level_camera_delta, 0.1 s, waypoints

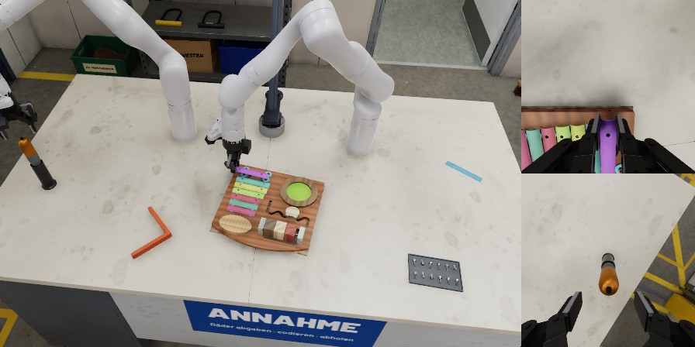R -727 855 917, 0 100 0, -94 0 -34, 70. L -86 1041 949, -2 100 1, 28 0 96, 21. Camera 1103, 0 75 66, 100 0 0

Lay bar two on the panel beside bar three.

R500500500 L500509500500500500497
